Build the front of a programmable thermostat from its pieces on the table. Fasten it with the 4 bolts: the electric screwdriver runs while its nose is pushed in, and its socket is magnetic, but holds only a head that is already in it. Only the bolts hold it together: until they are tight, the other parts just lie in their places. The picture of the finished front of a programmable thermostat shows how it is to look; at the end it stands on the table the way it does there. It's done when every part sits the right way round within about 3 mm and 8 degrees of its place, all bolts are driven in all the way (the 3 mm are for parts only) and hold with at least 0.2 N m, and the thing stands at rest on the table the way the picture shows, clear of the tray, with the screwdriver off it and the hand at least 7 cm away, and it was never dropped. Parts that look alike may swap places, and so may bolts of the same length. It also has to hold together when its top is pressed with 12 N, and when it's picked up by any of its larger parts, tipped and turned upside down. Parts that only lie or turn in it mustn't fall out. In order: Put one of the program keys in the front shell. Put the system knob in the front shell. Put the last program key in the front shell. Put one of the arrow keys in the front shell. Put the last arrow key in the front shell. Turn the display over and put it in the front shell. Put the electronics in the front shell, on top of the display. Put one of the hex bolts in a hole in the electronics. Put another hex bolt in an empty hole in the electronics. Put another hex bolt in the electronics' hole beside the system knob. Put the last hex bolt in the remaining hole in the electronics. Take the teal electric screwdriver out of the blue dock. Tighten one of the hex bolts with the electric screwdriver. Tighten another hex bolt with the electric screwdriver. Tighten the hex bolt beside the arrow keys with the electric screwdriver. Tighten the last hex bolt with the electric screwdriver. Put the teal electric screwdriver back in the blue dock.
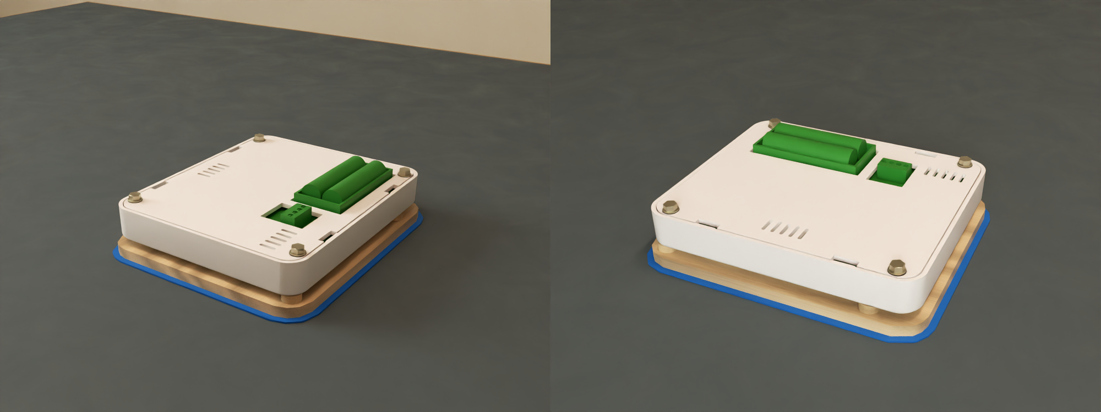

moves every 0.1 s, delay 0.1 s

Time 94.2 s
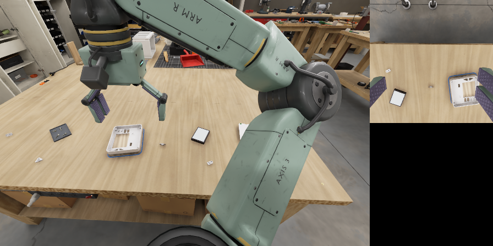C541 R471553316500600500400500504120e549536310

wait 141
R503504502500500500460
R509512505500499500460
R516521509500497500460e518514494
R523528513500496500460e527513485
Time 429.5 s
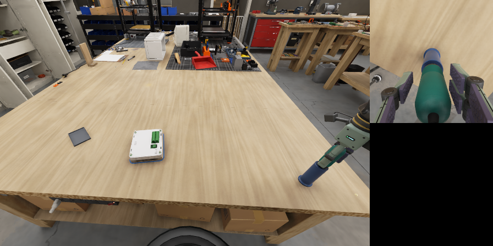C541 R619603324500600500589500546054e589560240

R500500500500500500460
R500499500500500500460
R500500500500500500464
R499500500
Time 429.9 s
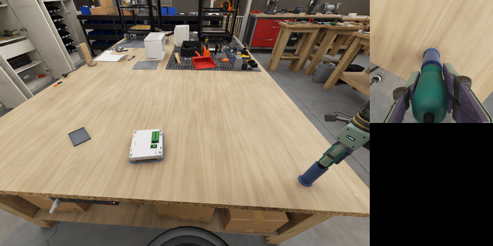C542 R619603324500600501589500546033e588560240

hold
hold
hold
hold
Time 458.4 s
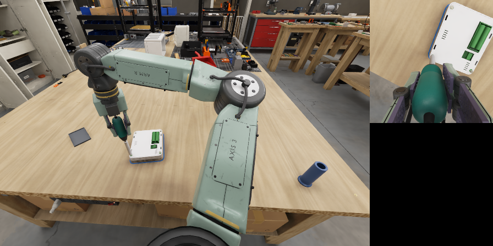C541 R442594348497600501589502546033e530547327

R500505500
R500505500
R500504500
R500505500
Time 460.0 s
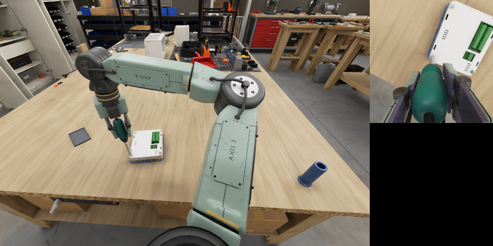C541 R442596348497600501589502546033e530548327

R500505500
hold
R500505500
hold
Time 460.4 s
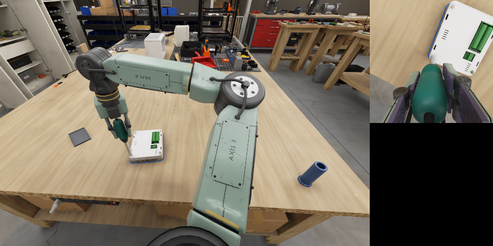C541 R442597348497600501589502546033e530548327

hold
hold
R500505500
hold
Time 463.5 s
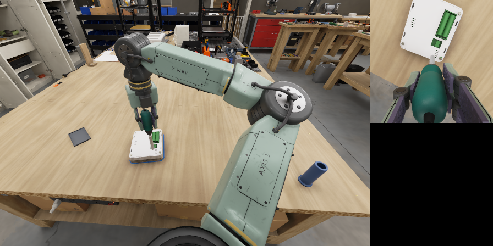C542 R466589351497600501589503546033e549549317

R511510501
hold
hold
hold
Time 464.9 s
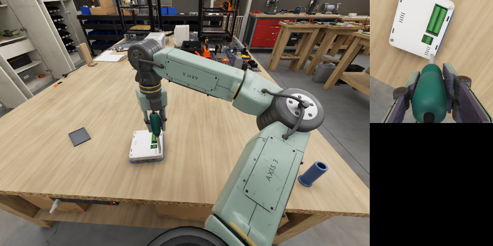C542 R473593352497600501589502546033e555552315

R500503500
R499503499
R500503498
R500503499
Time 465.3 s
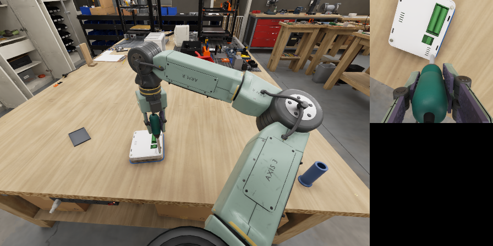C542 R473594352497600501589502546033e555552315

R501504501
R501505501
R500505500
R500505499
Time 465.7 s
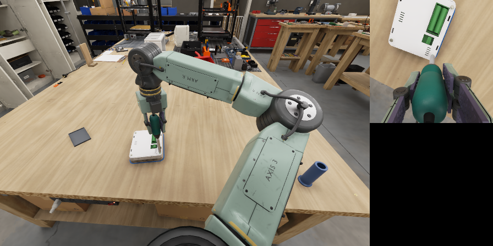C541 R473595352497600501589502546033e555553315

R500505500
R501506500
R500506500
R500505500
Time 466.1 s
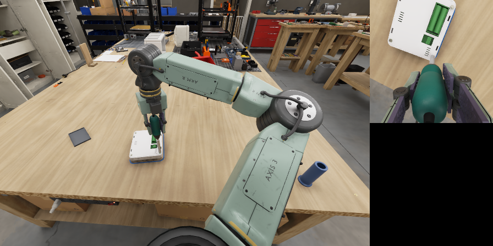C541 R473595352497600501589502546033e555553315

R500505500
hold
hold
hold
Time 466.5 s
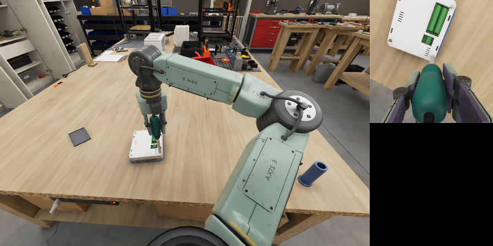C541 R473596352497600501589502546033e555553315

R500505500
hold
hold
hold
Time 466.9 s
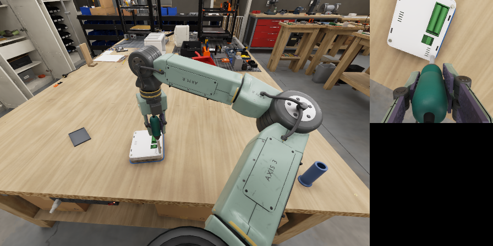C541 R473596352497600501589502546033e555553315

R500505500
hold
hold
hold
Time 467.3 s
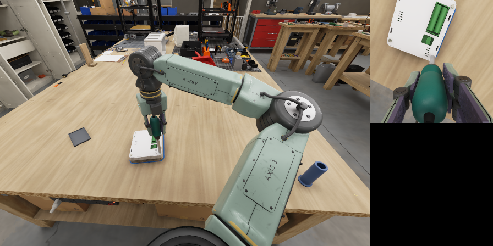C541 R473596352497600501589502546033e555553315

R500505500
hold
hold
hold
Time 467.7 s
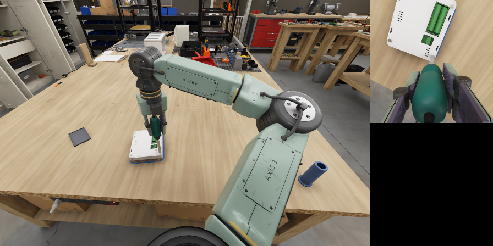C541 R473597352497600501589502546033e555553315

R500505500
hold
hold
hold
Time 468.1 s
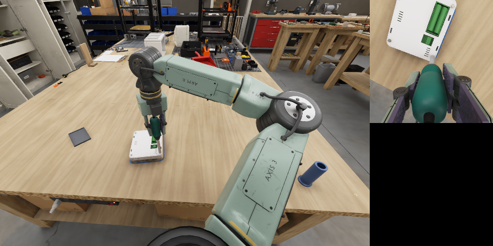C541 R473597352497600501589502546033e555554315

R501505500
hold
R500505500
hold
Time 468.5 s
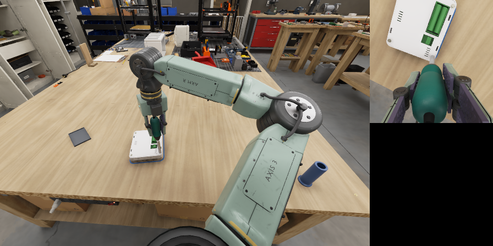C541 R473597352497600501589502546033e555554315

hold
hold
hold
hold
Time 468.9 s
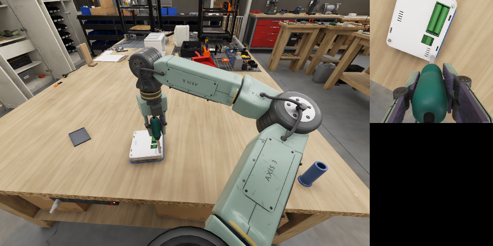C541 R473597352497600501589502546033e555554315

hold
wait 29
R501500500
R501495500
R501491500
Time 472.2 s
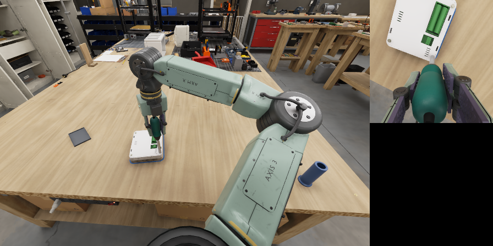C541 R473597352497600501589502546033e555554315

R500485500
R503475499
R508472498e501492495
R521477496
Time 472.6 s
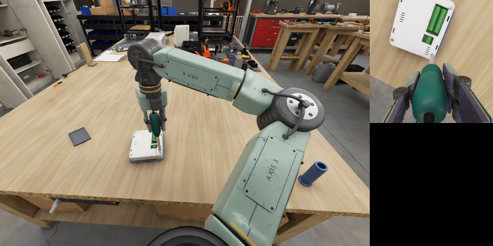C542 R473591352497600501589502546033e555551314

R536483493
R546489491
R550493490e532494461
R552495490
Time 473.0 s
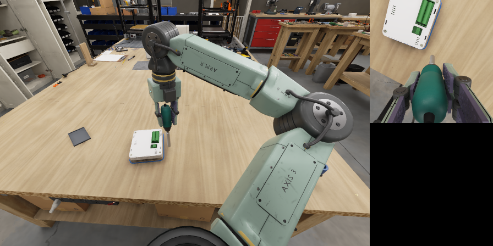C542 R487583349497600501589502546033e563550306

R551494490e527498461
R549495491e523493459
R550495490
R550495489e518502461
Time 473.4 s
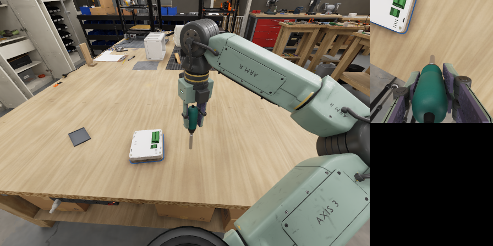C542 R509581345497600501589503546033e575549288

R552496489e514496457
R553494489e512495458
R552493489e510500464
R552493490e505495463
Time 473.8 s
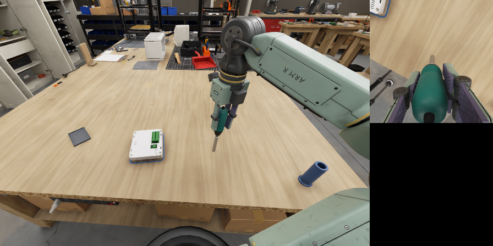C542 R531579341497600501589503546033e582548270

R552494490e503494466
R552492489
R553492489e502497474
R552493490e498492475
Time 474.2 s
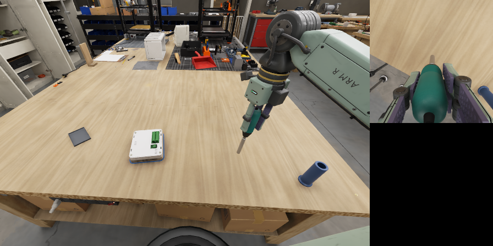C541 R553576336497600501589503546033e585547257

R552494490
R552495491
R551496492e501501491
R551495491499501500500e496490490
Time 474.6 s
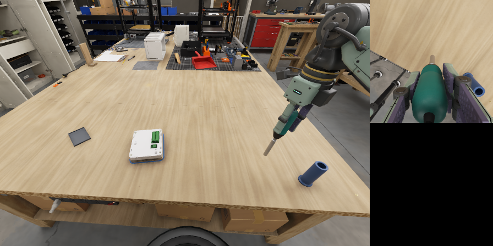C542 R575574332496600501589503546033e585547248

R549494491e495489492
R550496491
R552498490
R552500490
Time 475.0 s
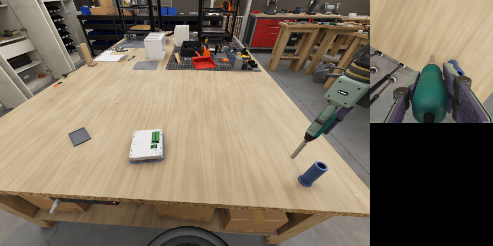C542 R597572328496600500589503545033e584545245

R548501491
R536504493
R523506497
R510504500
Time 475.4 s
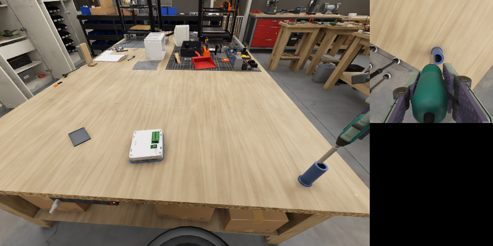C542 R617573324496600500589504545033e584546248

hold
R500499500
hold
hold
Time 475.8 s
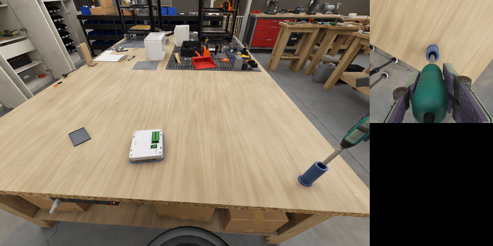C542 R620574324497600500589503545033e585547248

hold
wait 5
R499502500
R498508500501499500500
R498516500
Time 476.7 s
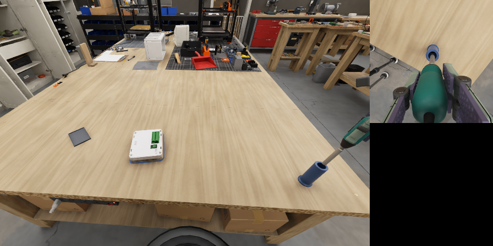C542 R619575324497600500589503545033e585547248

R499522500
R499527500
R500528500
R500529500e502508491
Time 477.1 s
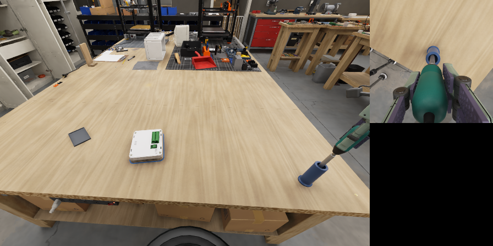C542 R619584324497600501589503546033e587552245

R500530500e500501491
R500527499
R501521499
R501516500
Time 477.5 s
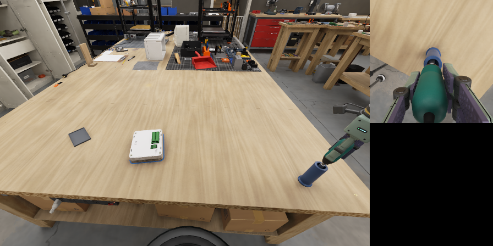C542 R619597324497600501589503546033e587555241

R500511500
R500507500
R500505500
R500504500
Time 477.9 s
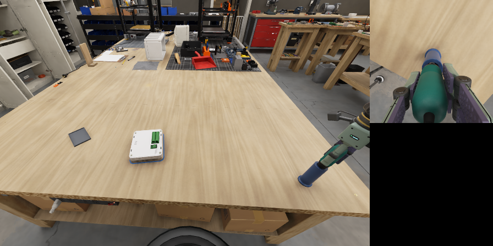C542 R619603324497600501589503546033e588558240

hold
R500500499
hold
hold
R500500499500500500517
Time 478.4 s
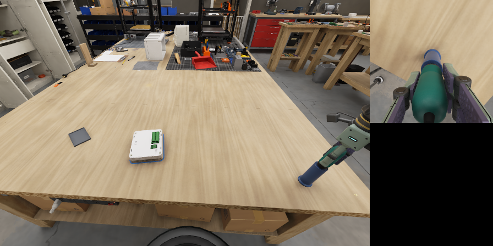C542 R619604324497600502589502546033e588559240

hold
hold
R500500501499500500500
R500500501499500500505
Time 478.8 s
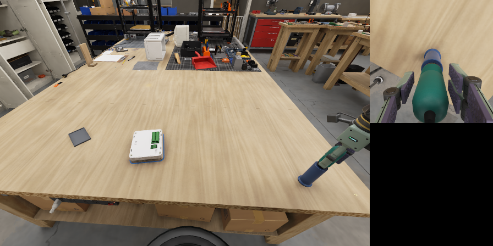C541 R619604324497600502589502546050e588559240

R500495500
R500486499
R500475500
R500466500
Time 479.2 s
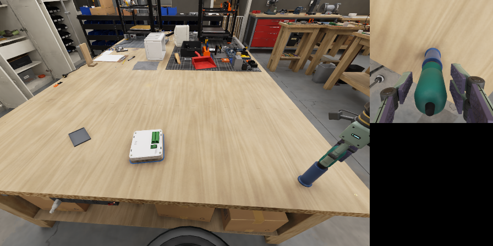C541 R619600324497600501589502546056e588557241

R500462500
R500462500
R500468500
R500477500
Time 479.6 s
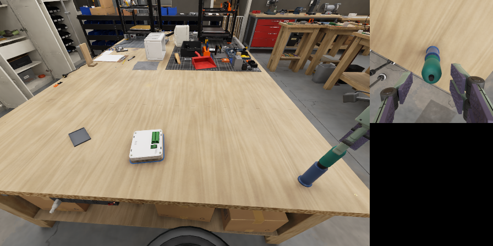C541 R619584324497600501589502546056e586550244

R500486500
R500495500
hold
hold
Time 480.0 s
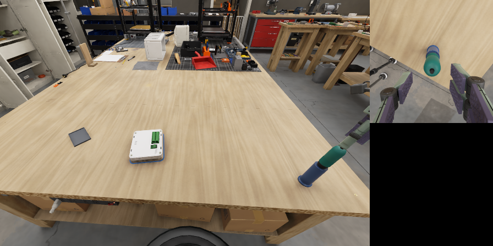C541 R619579324497600501589503546056e585547245

hold
hold
hold
hold
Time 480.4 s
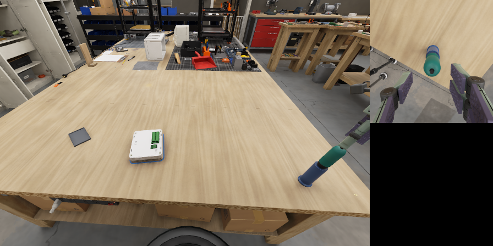C541 R619579324497600501589503546056e585547245

hold
hold
hold
hold
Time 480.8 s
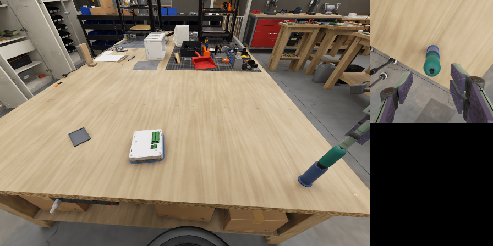C542 R619579324497600501589502546056e585547245

done
